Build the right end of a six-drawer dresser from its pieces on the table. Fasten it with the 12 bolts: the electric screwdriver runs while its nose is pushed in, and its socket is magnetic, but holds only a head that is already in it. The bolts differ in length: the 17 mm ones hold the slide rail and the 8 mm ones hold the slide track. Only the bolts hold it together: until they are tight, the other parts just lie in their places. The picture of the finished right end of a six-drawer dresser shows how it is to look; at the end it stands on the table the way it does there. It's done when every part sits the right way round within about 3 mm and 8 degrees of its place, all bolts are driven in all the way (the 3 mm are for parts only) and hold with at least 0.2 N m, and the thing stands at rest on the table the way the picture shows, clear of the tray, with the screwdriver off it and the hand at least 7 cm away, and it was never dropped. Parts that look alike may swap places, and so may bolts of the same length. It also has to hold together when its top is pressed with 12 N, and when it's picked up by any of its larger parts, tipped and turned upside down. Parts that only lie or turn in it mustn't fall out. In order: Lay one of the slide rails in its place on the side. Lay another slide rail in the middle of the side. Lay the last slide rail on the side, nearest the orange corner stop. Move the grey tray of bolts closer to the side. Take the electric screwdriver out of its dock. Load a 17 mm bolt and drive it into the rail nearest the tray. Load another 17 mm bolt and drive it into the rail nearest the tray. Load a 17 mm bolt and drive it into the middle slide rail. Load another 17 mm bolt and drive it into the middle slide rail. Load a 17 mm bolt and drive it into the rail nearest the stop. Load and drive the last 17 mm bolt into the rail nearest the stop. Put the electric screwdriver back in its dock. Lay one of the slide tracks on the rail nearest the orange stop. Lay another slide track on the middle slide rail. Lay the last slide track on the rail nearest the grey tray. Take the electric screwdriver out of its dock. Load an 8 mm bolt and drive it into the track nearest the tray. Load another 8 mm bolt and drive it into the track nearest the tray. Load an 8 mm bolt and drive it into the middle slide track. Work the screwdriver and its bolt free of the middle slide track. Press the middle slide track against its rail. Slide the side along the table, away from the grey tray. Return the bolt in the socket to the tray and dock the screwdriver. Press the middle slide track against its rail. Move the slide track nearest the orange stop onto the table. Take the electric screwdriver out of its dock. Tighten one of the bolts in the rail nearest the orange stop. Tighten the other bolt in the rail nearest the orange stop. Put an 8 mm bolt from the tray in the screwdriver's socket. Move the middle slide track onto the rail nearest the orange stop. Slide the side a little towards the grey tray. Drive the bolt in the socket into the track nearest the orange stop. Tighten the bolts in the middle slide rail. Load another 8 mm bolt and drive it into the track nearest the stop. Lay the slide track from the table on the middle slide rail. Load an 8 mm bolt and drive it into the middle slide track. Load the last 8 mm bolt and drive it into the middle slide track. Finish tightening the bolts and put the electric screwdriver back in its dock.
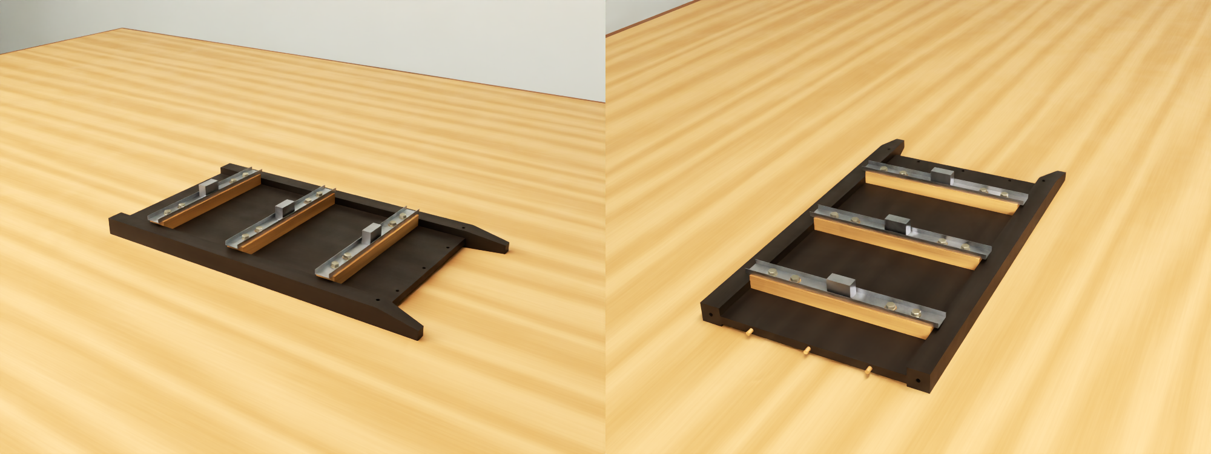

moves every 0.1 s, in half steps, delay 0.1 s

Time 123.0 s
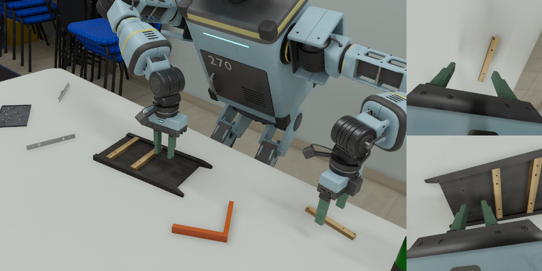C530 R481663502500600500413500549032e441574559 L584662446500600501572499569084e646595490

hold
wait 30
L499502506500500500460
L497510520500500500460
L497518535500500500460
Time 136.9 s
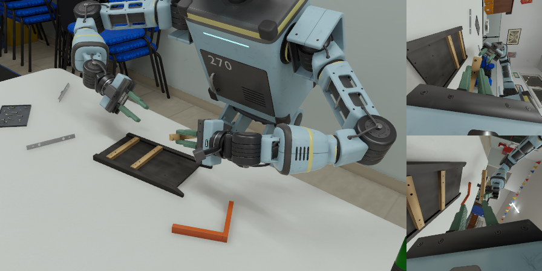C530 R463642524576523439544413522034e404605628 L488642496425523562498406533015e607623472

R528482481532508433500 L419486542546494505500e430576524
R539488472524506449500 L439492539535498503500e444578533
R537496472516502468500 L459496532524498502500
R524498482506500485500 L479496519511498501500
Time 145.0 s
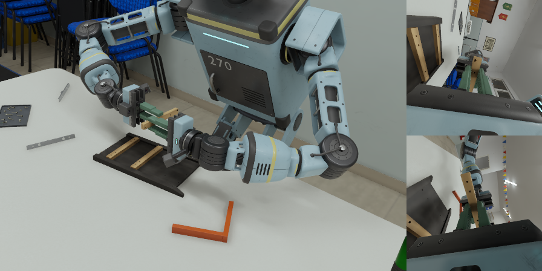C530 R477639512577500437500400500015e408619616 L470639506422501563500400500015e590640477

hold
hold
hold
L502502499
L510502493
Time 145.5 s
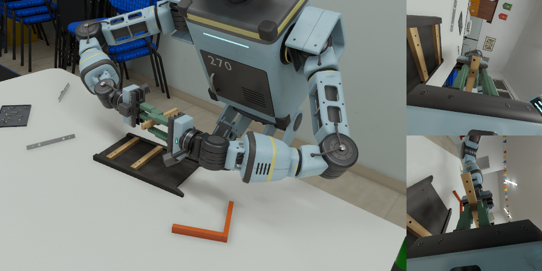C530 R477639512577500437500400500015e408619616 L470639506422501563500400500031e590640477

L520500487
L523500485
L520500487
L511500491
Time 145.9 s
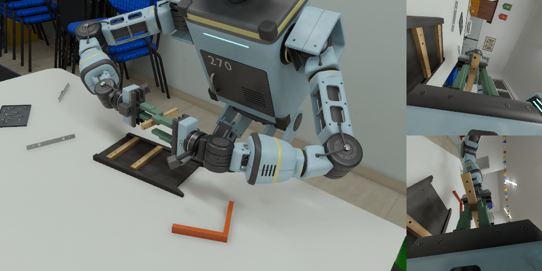C530 R477639512577500437500400500015e408619616 L474639503422501562500400500031e593639477

L503500498
hold
hold
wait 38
R495500504 L501502502503500498500
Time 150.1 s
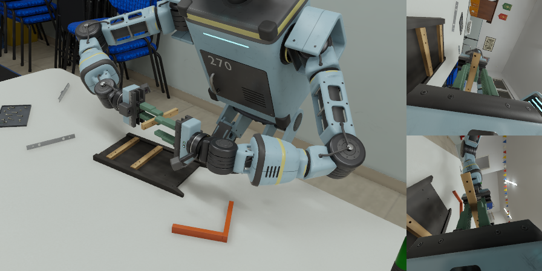C530 R477639512577500437500400500015e408619616 L475639502422501563500400500031e595639478

R483496513e495486516 L500504507514500489500
R466494528 L497508515529500478500e499512508
R444492543 L494510525543500467500
R431494555 L494516535554500456500e494514509
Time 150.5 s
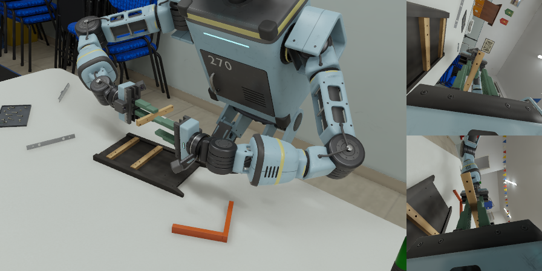C530 R472639516577500437500400500015e407617620 L475641505422500563488402485031e595640478

R423488561499498498500 L492512536559500452500
R425488563 L493514540562500450500
R437484553500498500500 L490514540562500450500e493504500
R460484536500498500500 L490516540562500450500e492516509
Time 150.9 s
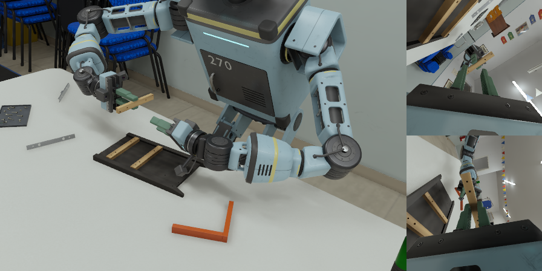C530 R456636529578500437500400500015e406611634 L473643513422500563456428446031e593641479

R496490505 L489518541563500451500
R519494483e497498480 L483516543561500451500e481508505
R519498483 L469514549554500456500
L456510551543500464500
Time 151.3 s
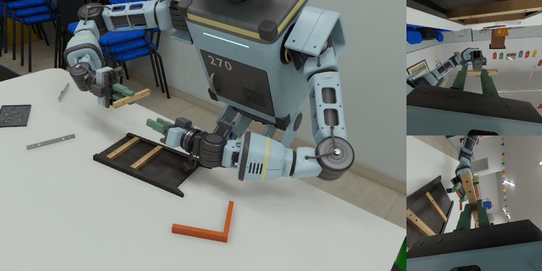C530 R455634529578500438500400500015e406609637 L470647522422500563439477424031e590644480

L457508543527500479500
L466504528513500490500
L484502512
hold
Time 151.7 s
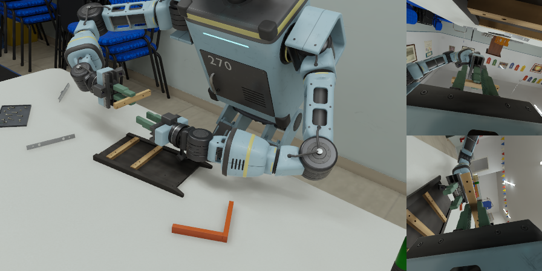C530 R456634529578500438500400500015e406609636 L462648530422500563437500422031e581645481

L500502500
hold
L500500500
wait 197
R503500498496500505500 L506500495
R508504494491500517500 L519498485
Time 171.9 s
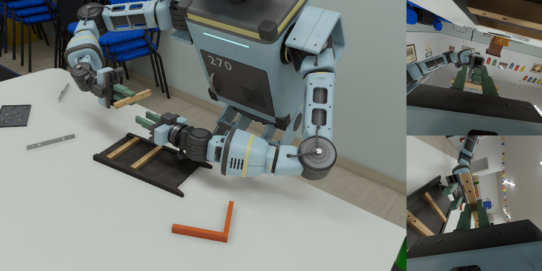C530 R456634529578500438500400500015e406609636 L462648530422500563437500422031e580645481

R515508486484498535500 L539496472494500499500
R521514481476496551500 L561496458479500499500
R524518479470492563500 L572498450462502499500
R526520478467488568500 L569502455448506497500
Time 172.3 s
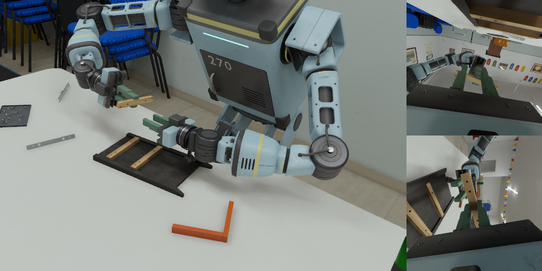C530 R458636527578511438523403512015e405608634 L470648525422505562437495422031e589640478

R526518475466484571500e493462458 L564504461440510498500
R526518475466478571500 L564504461438514497500
R525516476468474570500 L567504459436516496500e543410477
R525516476471472568500 L568500458438520495500
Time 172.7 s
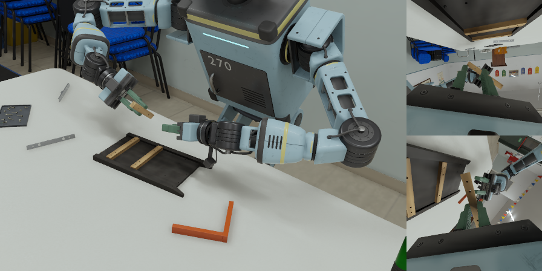C530 R464640522573535441563433539015e404601625 L484648515426532560432465435031e600622470

R524518479473468566500 L570500459442524494500
R526518478473462566500e512430427 L570502459444526493500
R525516476476458564500 L568502458444530490500
R523516477479456564500 L570502456444534490500
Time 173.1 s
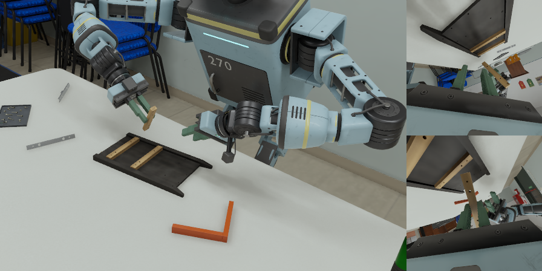C530 R470644517563557448572480566015e405588612 L499649506437559550423445467031e610608468

R520516480480452563500 L570502456447536487500e526460505
R520516480482450559500 L570502456451538485500
R521516479485446557500 L568500458452540484500
R523516475489444554500 L570500459455542484500
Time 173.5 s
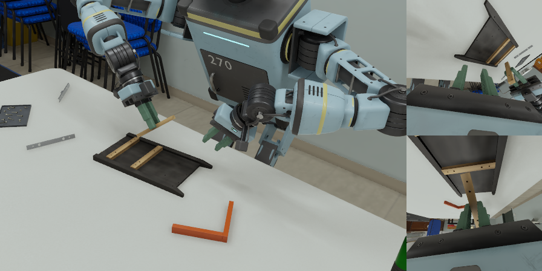C530 R474647512549576458543521588015e411575596 L514649497455581536415448511031e616600470

R525514473493440553500 L571496458458544482500
R523512477496438551500e554474429 L570496459460546478500
R523512480496436548500 L570496456463548475500
R519514483500436546500 L573496457467546473500
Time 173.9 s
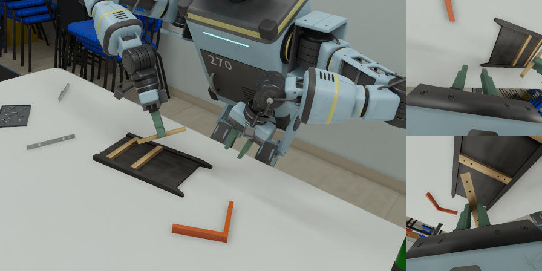C530 R479651507532590471490533594015e422569580 L530648487475595519420469551031e620596471

R521514481504434542500 L568494460472542473500e511482504
R523514480508432540500 L551494468480534477500
R521516481511432537500e565504440 L533494477488524484500
R518524484512440531500 L514496489494512492500
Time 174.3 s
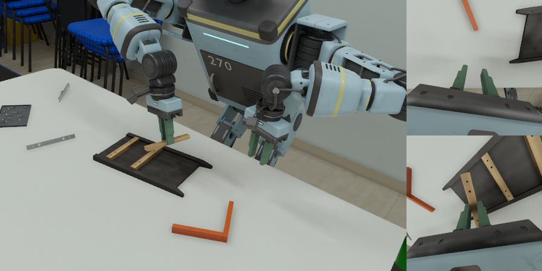C530 R484654503513598485438520576015e434569567 L543647479496600503436495577031e622593472

R515538486513452523500
R507550492508472514500
R502554496502488506500
R502550499
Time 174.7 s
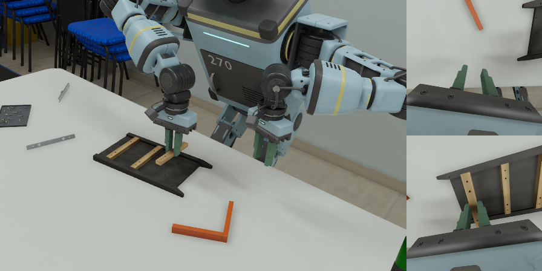C530 R487661500499600495413501550015e444573557 L545647477500600500441500580031e622592472

R502540499
R500520500
hold
hold
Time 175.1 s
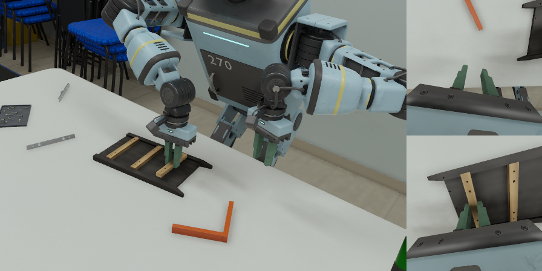C530 R487670500498600495412501548015e445578555 L545647478500600500440500580031e622592472

hold
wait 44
R500504500
R500506500502500499500
R500508500
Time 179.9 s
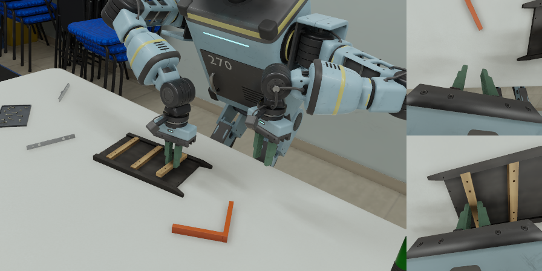C530 R487670500498600495413501548015e445578555 L545647478500600500440500580031e622592472

R500506500
hold
R501502502
R501500504
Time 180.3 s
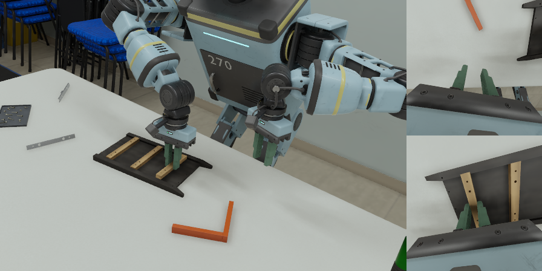C530 R487671500499600495413501549015e445579555 L545647478500600500440500580031e622592472

R501500504
R500502503502500499500
R501504502505500496500
R500504500506500495500
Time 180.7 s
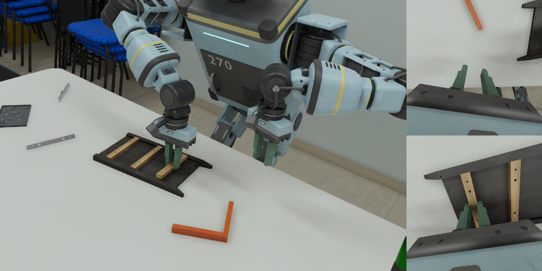C530 R487671501499600496413501548015e445579555 L545647478500600500440500580031e622592472

R500502500506500498500
R500502500504500499500
R502504499
R502506499
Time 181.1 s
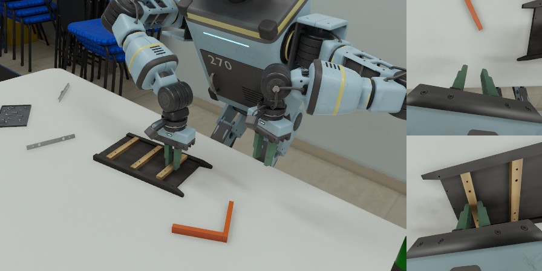C530 R487672501501600500413501548015e445581555 L545647478500600500440500580031e622592472

R500506500e503498498
R500506500
R502508499
hold
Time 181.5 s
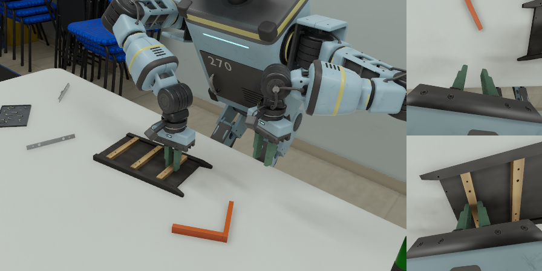C530 R487673501501600500413501549015e445581554 L545647478500600500440500580031e622593472

hold
hold
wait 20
R502506499499500498517
R502504499
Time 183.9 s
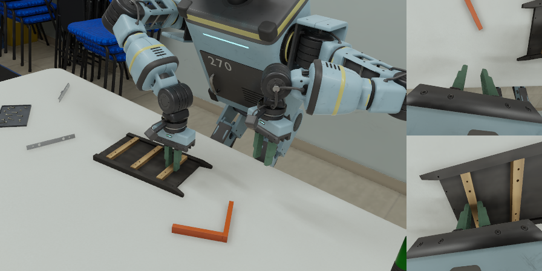C530 R487673501501600500413501549015e445581554 L545647478500600500440500580031e622593472

R500500500
hold
R500492500 L501500502
R500478497
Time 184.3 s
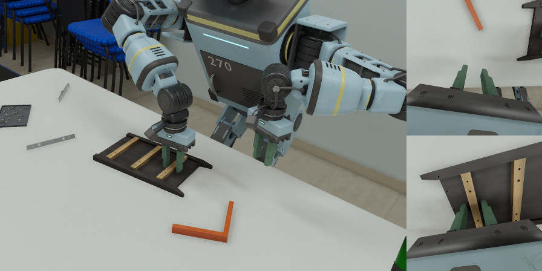C530 R488673501502600500413502549032e445582554 L545647478500600500440500580031e622593472

R500460497
R502450499
R500454500
R500474500
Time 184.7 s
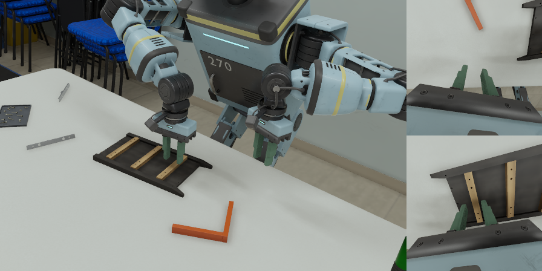C530 R488664500502600499413502549032e444578556 L545647478500600500440500580031e622593472

R500492500
hold
hold
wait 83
R491500504500504500540
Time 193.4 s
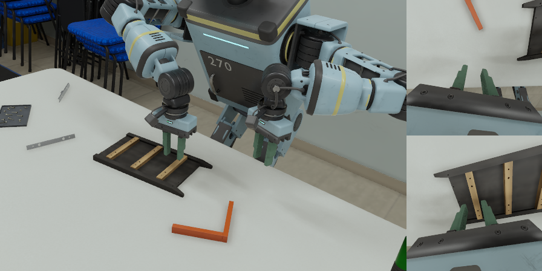C530 R488662500502600500413502549032e444576556 L545647478500600500440500580031e622593472

R471500512500514500540e484488512
R450498521500524500540
R433496531502534499540
R422498540503540500540
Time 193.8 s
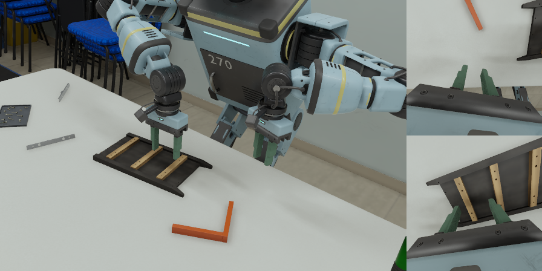C530 R480662503502600499420502559072e441573559 L545647478500600500440500580031e622592472

R413494541501544502531e450478553
R409494542500546500500
R407494543502548499500
R405490540502546499500e455482560
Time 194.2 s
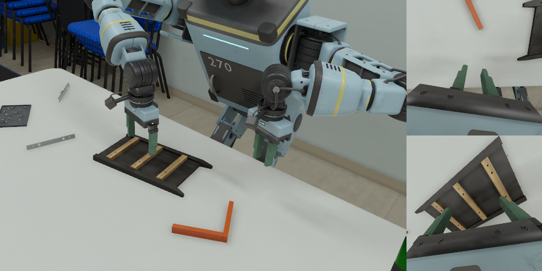C530 R461661512501600499444501583110e429570570 L545647478500600500440500580031e622593472

R404494543503546500500e455494562
R406494545501546502500e450508569
R408500545501548502500
R410498541500548500500e458520567
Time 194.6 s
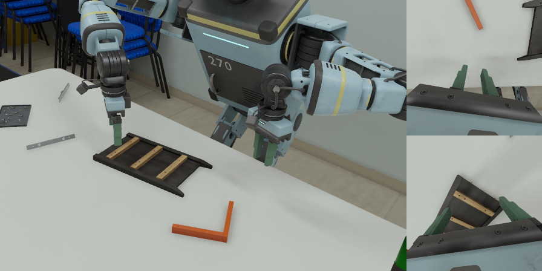C530 R441659521501600500475501597110e419569584 L545647478500600500440500580031e622593472

R409502542503546500500
R406498539501546502500e469524564
R406494539500546500500e471526565
R406496542500546500500
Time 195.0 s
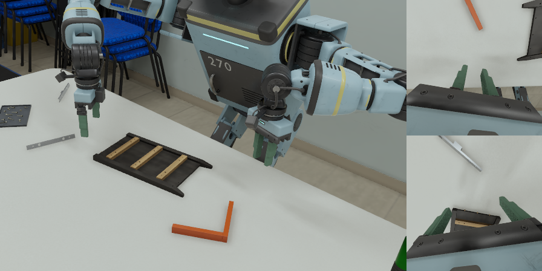C530 R422659530501600500510500599110e411573599 L545647478500600500440500580031e622593472

R404494539501546502500
R405496537501546502500
R409494539500546500500e487518543
R412492543500546500500
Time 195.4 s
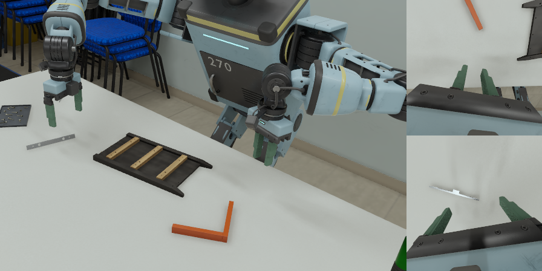C530 R401658539501600500544500590110e407577610 L545647478500600500440500580031e622593472

R412494543501548502500
R413496541501548502500
R415494540501546502500
R412494540500546500500
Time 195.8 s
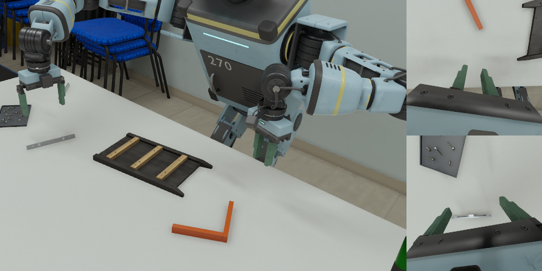C530 R382656548501600500572499569110e405580618 L545647478500600500440500580031e622592472

R406496539500546500500
R408496538501544502500
R412496537501542502500
R426496534501538502500
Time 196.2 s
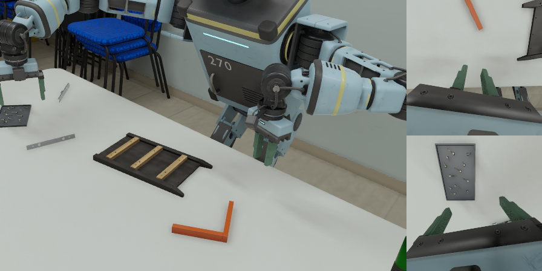C530 R363655556501600500591499541110e405583618 L545647478500600500440500580031e622592472

R441496528501532502500
R459496519498520501500
R480498507498508501500
hold
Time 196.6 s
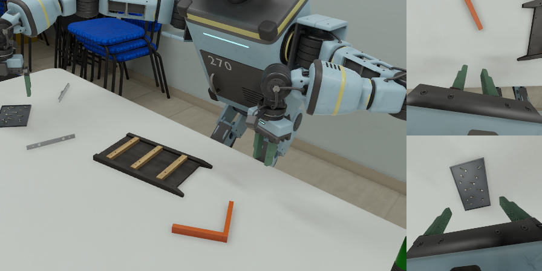C530 R351655561501600500598499522110e405586615 L545647478500600500440500580031e622592472

R500500500501500502500
hold
R500500500
hold
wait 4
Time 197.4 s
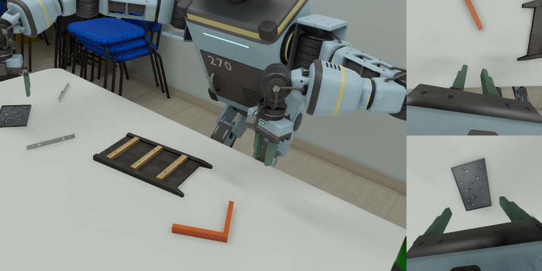C530 R351655561500600500598500522110e405586615 L545647478500600500440500580031e622592472

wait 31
R498512504
R499526508
R499542516e498512507
R499552518500498500500
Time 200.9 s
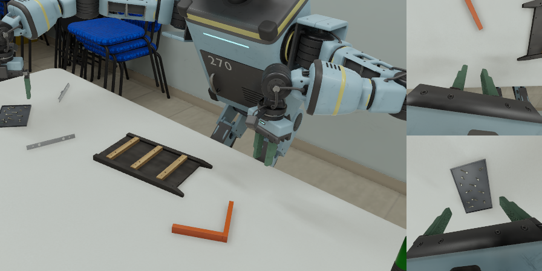C530 R351658562500600500598500522110e404587616 L545647478500600500440500580031e622592472

R498550517
R498538514500498500500
R498520507
hold
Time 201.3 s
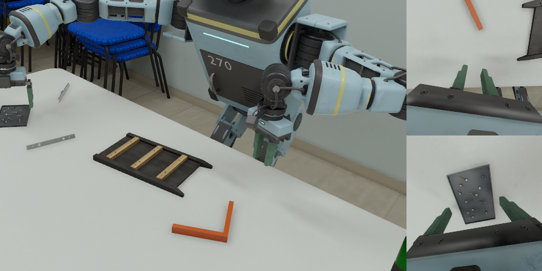C530 R351668566500600500597500523110e404590617 L545647478500600500440500580031e622592472

hold
hold
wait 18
R501512502
R501524502
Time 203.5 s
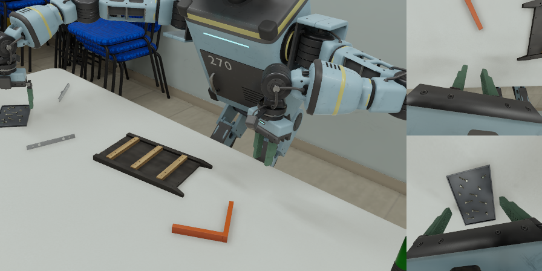C530 R351668566500600500597500523110e404591617 L545647478500600500440500580031e622592472

R501532502
R502532499
R502522499
hold
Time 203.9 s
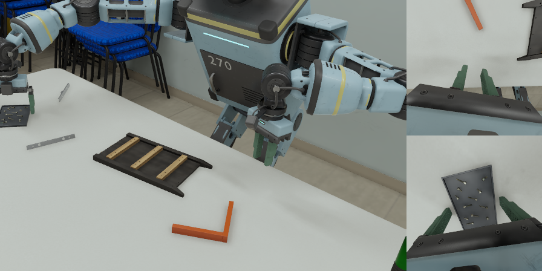C530 R351674566500600500597500523110e404594616 L545647478500600500440500580031e622592472

R500500500
R500500500500500500460
R500500500500500500460
R500500500500500500460
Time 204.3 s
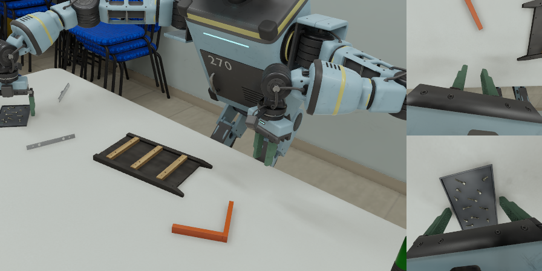C530 R351675566500600500597500523108e404595616 L545647478500600500440500580031e622592472

R500500500500500500490
R500500500500500500490
R500500500500500500490
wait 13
R500488500
R499468498
